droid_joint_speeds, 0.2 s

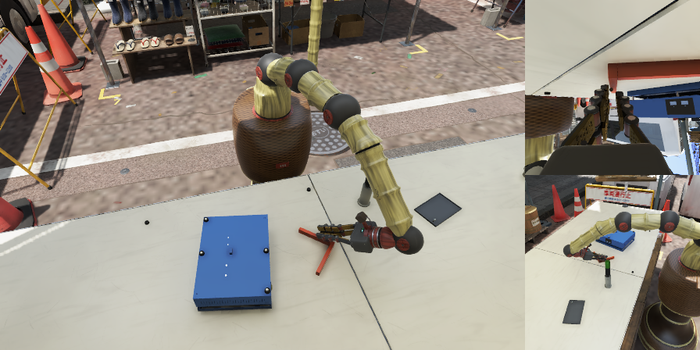R joints -15 73 11 45 -29 106 -25, 633 30 45, -59 -64 -49, 73 -68 0, 11. Torso joints 189. Base. Camera 1221 -277 961, -70 13 -70, 22 98 -4

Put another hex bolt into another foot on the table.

[0.00, 0.32, -0.13, -0.27, -0.10, 0.35, -0.06, 0.92, 0.000, 0.000, 0.000, 0.00]
